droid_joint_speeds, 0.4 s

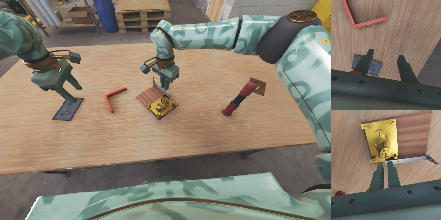R joints 107 13 -104 80 -110 95 -96, 545 -37 132, -1 0 -100, 74 68 0, 10. L joints 98 61 -81 106 130 -119 -5, 491 320 182, 0 0 -100, -100 1 0, 54. Torso joints 250. Base. Camera 173 -6 510, 54 -5 -84, -9 -100 0

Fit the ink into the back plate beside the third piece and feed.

[-0.14, 0.02, 0.05, -0.05, -0.06, -0.04, 0.73, 0.91, 0.00, 0.00, 0.00, 0.00, 0.00, 0.00, 0.00, 0.51, 0.000, 0.000, 0.000, 0.000]
